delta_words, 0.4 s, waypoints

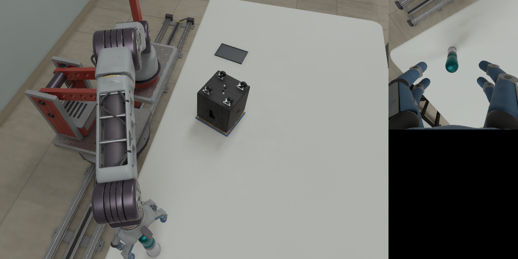R -134 755 171, 2 100 1, 63 -2 77, 100, tips 19 -58 147, 18 58 147, -18 58 147, -18 -58 147. Base. Camera 1001, 0 84 54, 100 0 0

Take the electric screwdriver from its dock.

R away 1 tipnear 1 ccw 3 tipleft 1 open 1t500500500i500501500m500500500 B500500500
